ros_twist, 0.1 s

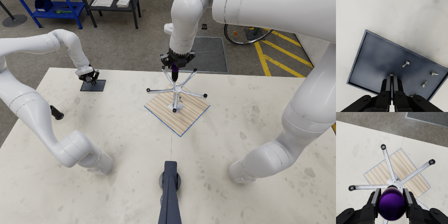R 420 0 1099, 35 10 -93, 25 -97 -1, 36. L 571 529 788, 0 0 -100, -46 89 0, 2. Camera -93 4 1570, 51 3 -86, 6 -100 0

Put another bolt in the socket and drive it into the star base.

right_twist: {linear: {x: 0.000, y: 0.000, z: 0.000}, angular: {x: 0.00, y: 0.00, z: 0.00}}
right_gripper: {position: 0.027}
left_twist: {linear: {x: 0.000, y: 0.000, z: 0.000}, angular: {x: 0.00, y: 0.00, z: 0.00}}
left_gripper: {position: 0.000}
